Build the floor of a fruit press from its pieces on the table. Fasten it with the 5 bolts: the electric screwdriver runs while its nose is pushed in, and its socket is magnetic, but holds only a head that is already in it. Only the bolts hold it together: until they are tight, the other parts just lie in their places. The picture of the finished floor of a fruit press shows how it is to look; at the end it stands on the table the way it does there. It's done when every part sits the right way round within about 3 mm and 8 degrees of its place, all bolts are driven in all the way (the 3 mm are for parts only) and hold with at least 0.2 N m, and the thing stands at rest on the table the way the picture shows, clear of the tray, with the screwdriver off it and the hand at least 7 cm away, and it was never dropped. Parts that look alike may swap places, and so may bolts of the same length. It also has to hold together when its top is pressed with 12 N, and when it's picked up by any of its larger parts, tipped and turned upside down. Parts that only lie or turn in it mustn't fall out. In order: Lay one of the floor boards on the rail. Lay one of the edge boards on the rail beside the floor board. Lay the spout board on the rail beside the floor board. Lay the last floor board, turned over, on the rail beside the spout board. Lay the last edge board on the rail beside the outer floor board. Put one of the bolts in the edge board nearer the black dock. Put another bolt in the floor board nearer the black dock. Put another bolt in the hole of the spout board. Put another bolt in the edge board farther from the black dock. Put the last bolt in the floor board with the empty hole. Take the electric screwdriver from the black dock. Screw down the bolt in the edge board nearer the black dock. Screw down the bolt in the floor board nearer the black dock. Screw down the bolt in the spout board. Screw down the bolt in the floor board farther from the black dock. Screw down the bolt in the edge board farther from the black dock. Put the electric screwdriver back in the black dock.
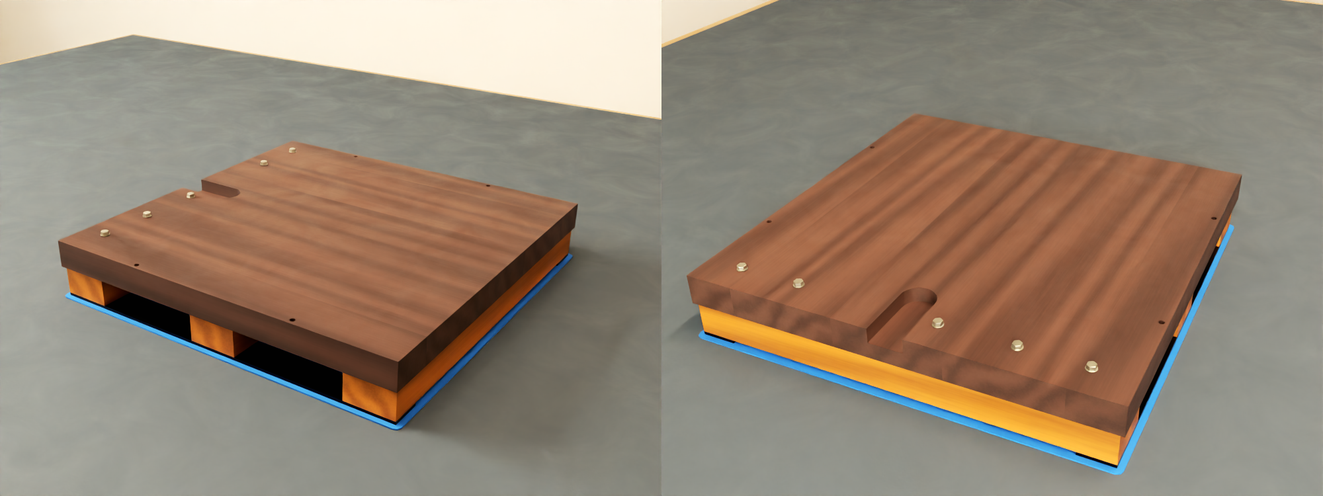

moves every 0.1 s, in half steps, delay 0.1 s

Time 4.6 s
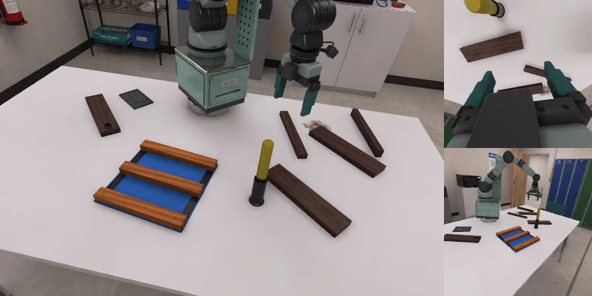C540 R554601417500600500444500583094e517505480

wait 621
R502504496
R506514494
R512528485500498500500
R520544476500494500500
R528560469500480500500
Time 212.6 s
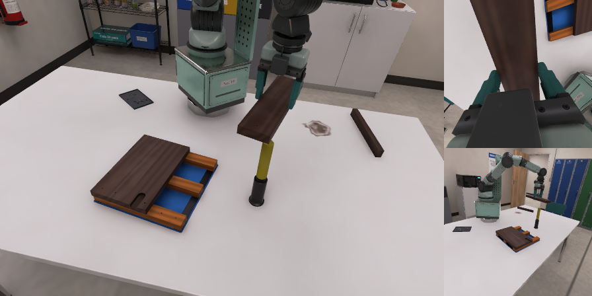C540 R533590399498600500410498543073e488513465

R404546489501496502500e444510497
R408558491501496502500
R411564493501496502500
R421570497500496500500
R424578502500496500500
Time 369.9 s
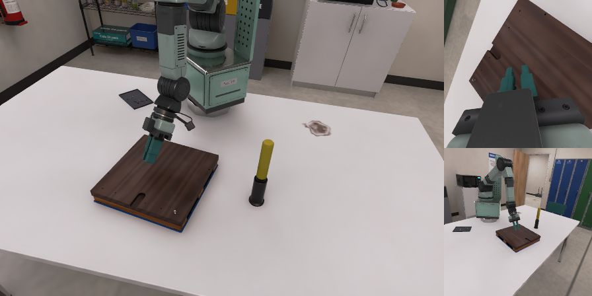C540 R450648409469580449459537584015e470522460

R447506594501554476500
R448506595501554476500
R451504596500554477500
R452506598498554478500
R454508597499552479500
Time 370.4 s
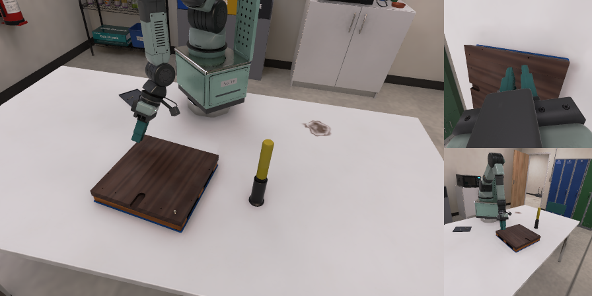C540 R436650436466588467515540590015e454518471

R455508598499554479500
R457508599497554480500
R462506603497554480500
R466504605498554482500
R468502604498554482500
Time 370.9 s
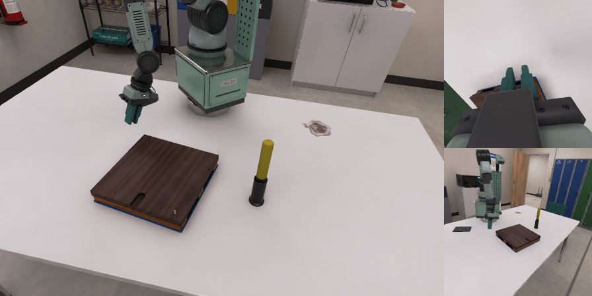C540 R424651463470594482564534569015e438516486

R470502603498556482500
R472504604497556483500
R474508603497556483500
R477508603497556483500
R478506605499558484500
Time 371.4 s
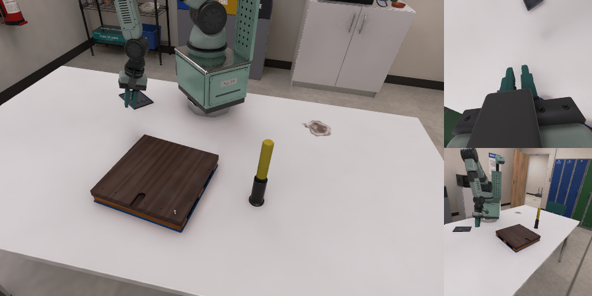C540 R417653492479597493595522524015e426515509

R480504604499560484500
R481504606498560485500
R483504607498560485500
R486504603498562485500
R487502593499558487500
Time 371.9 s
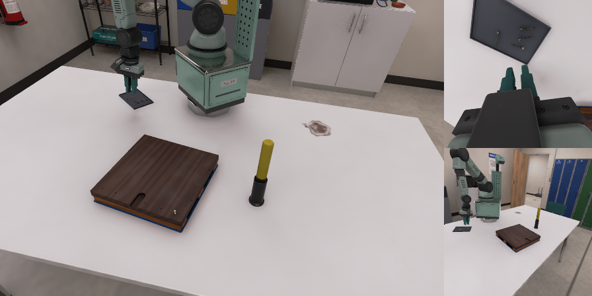C540 R412654521492600499594507467016e423514529

R489502582500550488500
R493510561501538490500
R494522544500530493500
R497526525500516496500
R497524511499506498500
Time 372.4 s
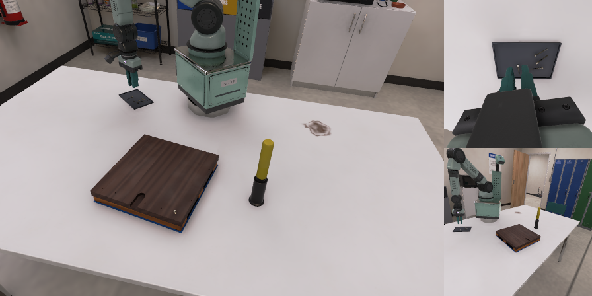C540 R410658536500600500578500437015e420518535

R498516501500502500500
hold
hold
hold
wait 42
R500504500
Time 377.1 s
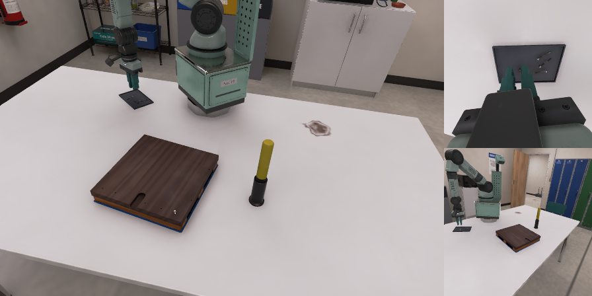C540 R409660536500600500577500437015e418520536

R499512498
R495522496502498499500
R493532493
R493536493502498499500
R497530495
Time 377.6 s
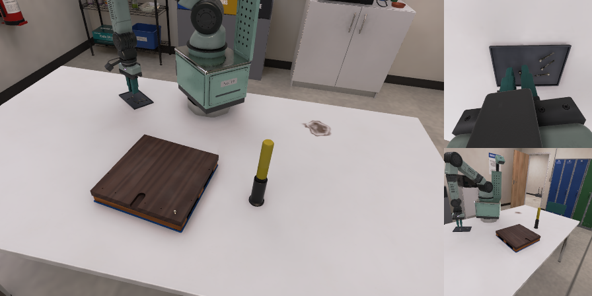C540 R408667535501600501578500438015e414526536

R498522497
R497518499
R499514498
hold
hold
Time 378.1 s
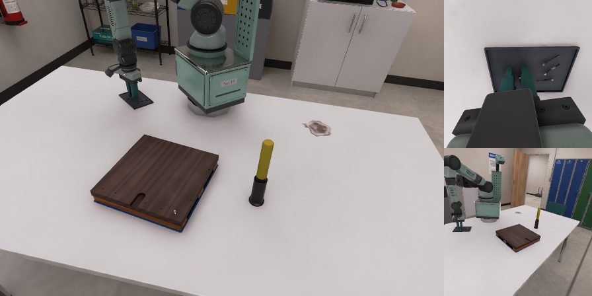C540 R408670535501600501578500438015e411530537

R499504498500500500495
hold
R499504498500500500495
R500504500500500500497
hold
R500504500500500500497
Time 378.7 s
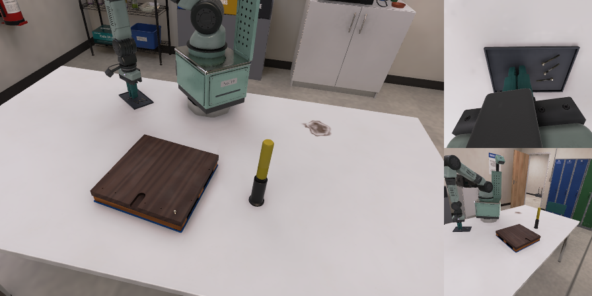C540 R408670535501600501578500438007e411530537

hold
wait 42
R500502500
R502494499
R502480499
R502456499
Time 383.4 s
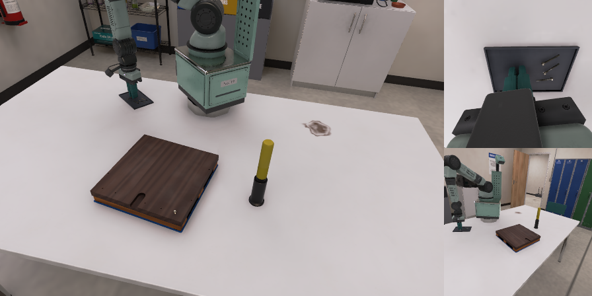C540 R408669534501600501578500438006e413528536

R502436496500498500500
R504432483499488503500
R506442468501476506500
R509464450501462509500
R511482430500448512500
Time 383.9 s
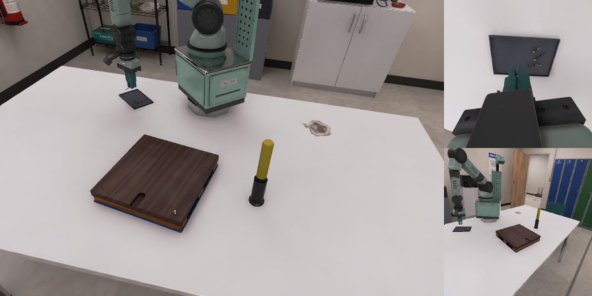C540 R409654529497600501586503449006e423514527

R514492412502436515500
R518492400502430518500
R520492396502428518500e511498442
R522494398502428518500
R522494395503426520500
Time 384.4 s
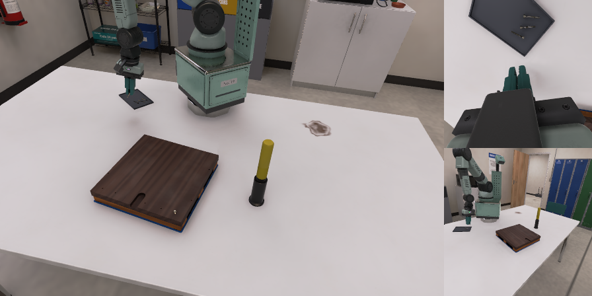C540 R414651504482598496598518509006e427513514

R522494398503428520500
R523492392504428521500
R523492392504430521500
R526494393504432521500
R527494392502434522500
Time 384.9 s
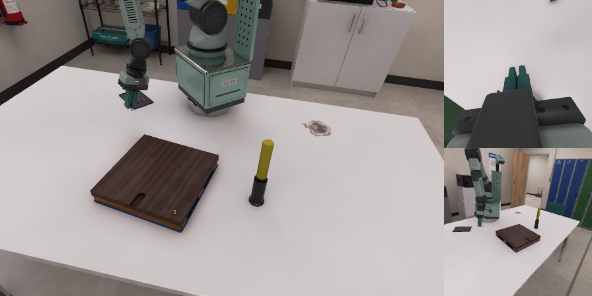C540 R420649475470594483565533568006e436514493

R527494392502436522500
R526494397502438522500
R528492393502440522500
R529490391500442523500
R529490391500442523500
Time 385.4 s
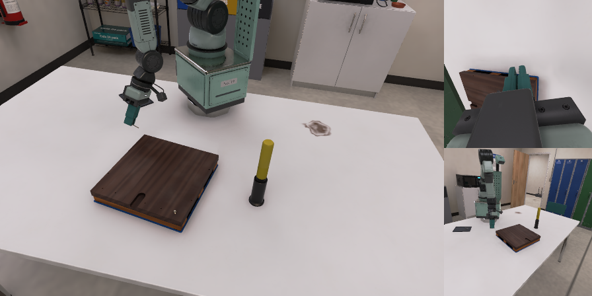C540 R429648445466588466507539592006e449516476

R529492395500446523500
R533492397499446524500
R534494399499448524500
R539494396499450524500
R541492399499454524500
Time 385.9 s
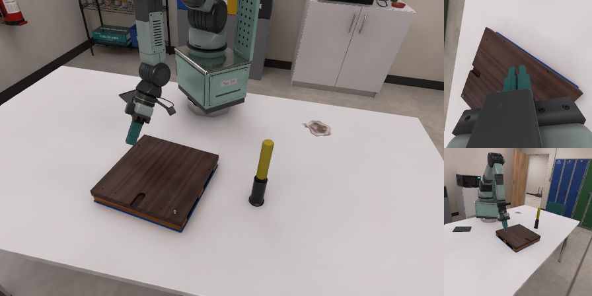C540 R438646416469580448452534581006e460520465

R543490401497454525500
R546492399497454525500
R547494401494456525500
R551492403494456525500
R554492408494458525500
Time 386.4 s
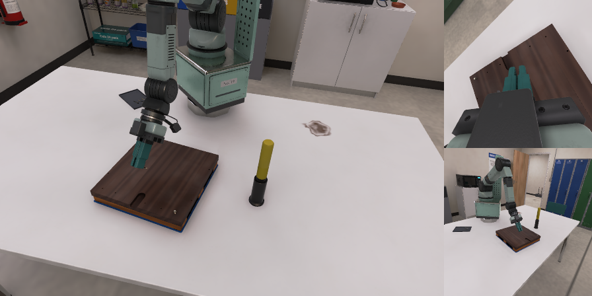C540 R450644388477571434416520551006e471527456

R558494408494458525500
R556498416493462523500
R547504431493470519500
R534522453496480512500
R523536472497486507500
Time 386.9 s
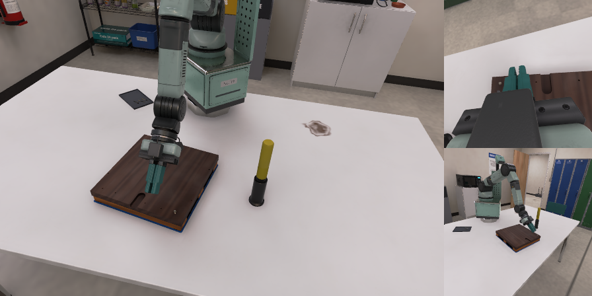C540 R465644366487563424402503519006e479536450

R512536488498494504500
R503528498
R501516502500500500500
R498504501
hold
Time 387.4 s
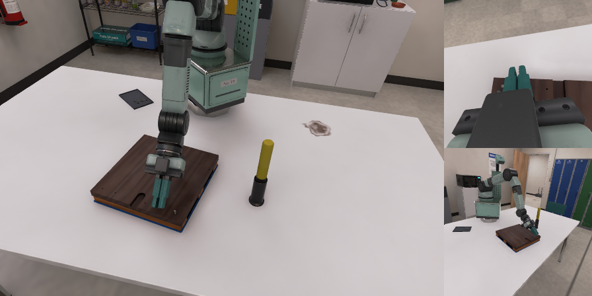C540 R467651364489562423401500514006e479542447

hold
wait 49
R497502499498500501500
R496506500
R497506502498500501500
R499504503
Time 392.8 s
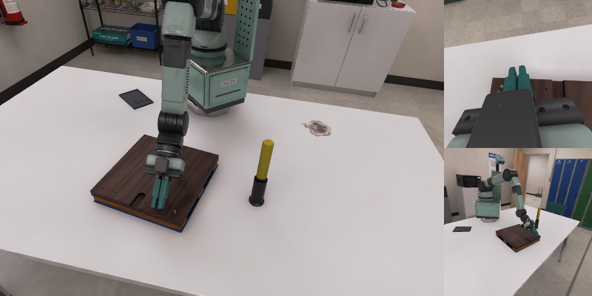C540 R467652364489562422401500514006e479543447

R501504502
R500504500
R500504500
hold
R499504503
